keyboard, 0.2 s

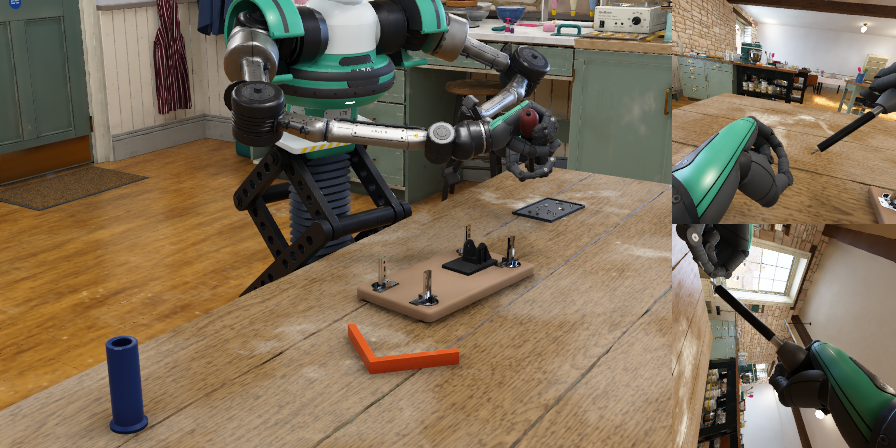R 398 366 1569, 89 28 -36, 45 -55 70, 0, tips 35 62 103, 20 36 70, 5 35 71, -9 30 68, -22 29 67. L 392 476 1738, 11 62 -78, -95 30 11, 0, tips 18 -42 106, 19 -52 107, 7 -44 69, -10 -41 61, -21 -40 56. Base. Camera 594, 0 31 95, 100 1 0

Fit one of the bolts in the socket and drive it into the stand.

R> a19 r7 s20 k7 q2 j1 L> d2 f2 w4 i7 e2 l2 middle 0 -1 -2 ring 0 0 -2 little 0 -1 -1
